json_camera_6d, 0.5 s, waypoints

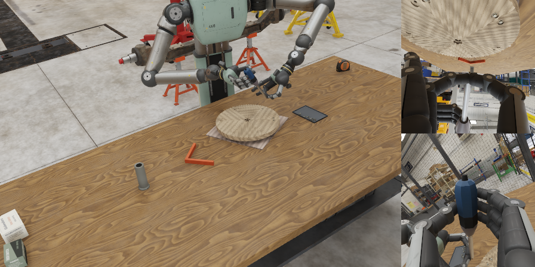R 221 -259 1782, 68 18 -71, -51 82 -27, 25, tips 0 -23 145, 23 20 147, 0 20 146, -23 19 146. L 314 -173 1884, -60 80 5, 50 42 -75, 0, tips 0 9 129, 23 -84 143, 0 -3 130, -23 -78 145. Base. Camera 1801, -11 -84 -53
{"right": {"position": [0.221, -0.259, 1.782], "rotation": [-0.534, -0.544, -0.647, -0.505, 0.819, -0.271], "gripper": 0.025, "thumb": [0.000, -0.023, 0.145], "index": [0.023, 0.020, 0.147], "middle": [0.000, 0.020, 0.146], "ring": [-0.023, 0.019, 0.146]}, "left": {"position": [0.314, -0.173, 1.884], "rotation": [0.624, 0.424, 0.656, 0.505, 0.422, -0.753], "gripper": 0.000, "thumb": [0.000, 0.009, 0.129], "index": [0.023, -0.084, 0.143], "middle": [0.000, -0.003, 0.130], "ring": [-0.023, -0.078, 0.145]}, "base": [0.000, 0.000, 0.000]}

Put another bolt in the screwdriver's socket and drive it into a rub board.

{"right": {"position": [0.224, -0.257, 1.786], "rotation": [-0.530, -0.540, -0.654, -0.504, 0.821, -0.269], "gripper": 0.010, "thumb": [0.000, 0.008, 0.130], "index": [0.023, 0.002, 0.140], "middle": [0.000, 0.001, 0.139], "ring": [-0.023, -0.001, 0.137]}, "left": {"position": [0.314, -0.173, 1.884], "rotation": [0.622, 0.431, 0.653, 0.502, 0.421, -0.756], "gripper": 0.000, "thumb": [0.000, 0.005, 0.126], "index": [0.023, -0.090, 0.140], "middle": [0.000, 0.003, 0.126], "ring": [-0.023, -0.078, 0.145]}, "base": [0.000, 0.000, 0.000]}
